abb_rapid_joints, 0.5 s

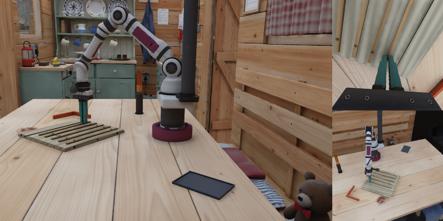R joints 22 43 102 -11 40 83, 385 -154 794, 0 0 -100, 91 -42 0, 5. Camera 188 1221 1149, -13 -97 -22, -99 12 2
MoveAbsJ [21.8,43.2,101.6,-10.6,40.5,82.5], vmax, fine, tool0;
g_MoveTo 4.9;

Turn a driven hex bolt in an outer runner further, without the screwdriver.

MoveAbsJ [21.8,44.2,101.5,-10.3,39.4,81.8], vmax, fine, tool0;
g_MoveTo 0.0;
